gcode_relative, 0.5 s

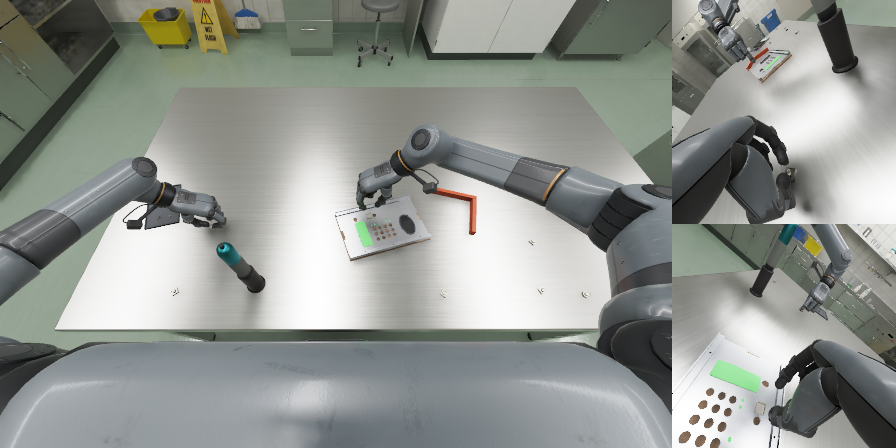R 515 -97 72, -1 0 -100, -4 100 0, 11, tips 16 27 124, 25 66 125, 6 44 75, -13 40 67. L 482 358 12, 0 -1 -100, -17 99 0, 1, tips 17 -34 108, 25 -59 109, 6 -44 75, -13 -40 67. Base. Head 0 60. Camera 117 0 648, 50 0 -87, 0 -100 0

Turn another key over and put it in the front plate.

T1 G91 G1 X0.0 Y0.0 Z0.0 A0.0 B0.0 C0.0 S11.8
T2 G91 G1 X0.9 Y-0.2 Z-6.5 A0.0 B0.0 C0.0 S1.7
